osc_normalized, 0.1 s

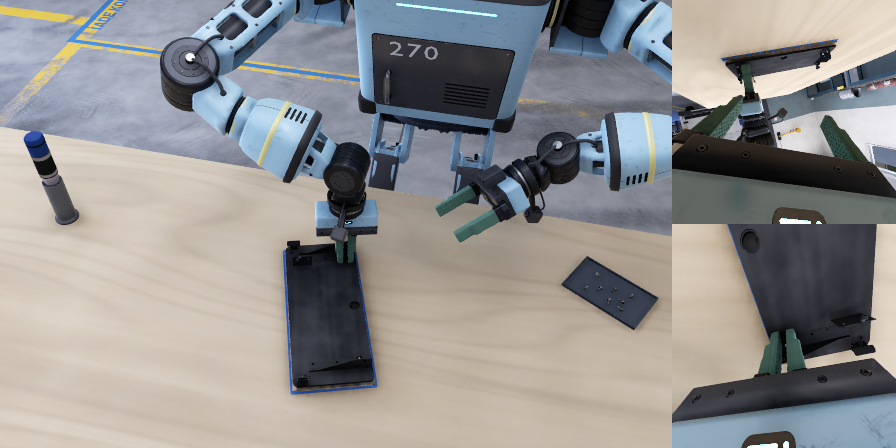R 398 -116 31, 7 1 -100, 29 -96 1, 8. L 389 71 163, 49 -76 -43, 85 31 42, 110. Base. Camera 1185 44 959, -67 -15 -72, -23 97 1

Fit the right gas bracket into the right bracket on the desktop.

[0.000, 0.000, 0.000, 0.000, 0.000, 0.000, 0.89, 0.000, 0.000, 0.000, 0.000, 0.000, 0.000, -1.00, 0.000, 0.000, 0.000]
